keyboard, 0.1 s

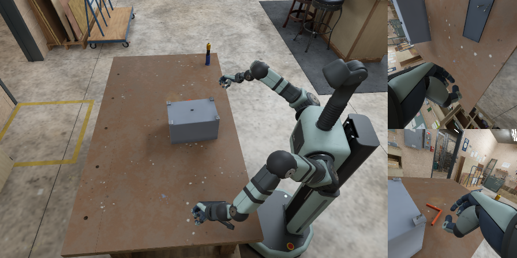R 179 991 1256, -56 81 -18, -55 -20 81, 5, tips 14 26 91, 15 52 92, 5 36 62, -8 34 55. L 3 1041 400, -62 71 -33, 15 -31 -94, 2, tips 14 -29 91, 15 -50 92, 6 -36 62, -9 -34 56. Base. Camera 1251, 0 75 67, 100 0 0

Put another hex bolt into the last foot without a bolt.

R> x1 L> d3 f4 w5 e3 l2
